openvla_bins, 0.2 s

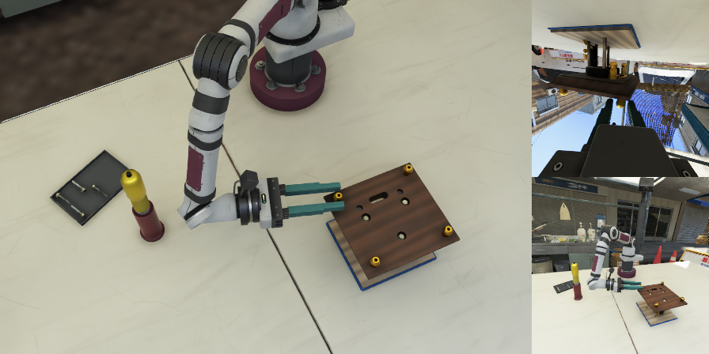R 123 35 993, 99 -9 6, -11 -88 47, 26. Camera 1005, 0 -49 -87

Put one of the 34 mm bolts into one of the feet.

127 128 127 128 128 128 100
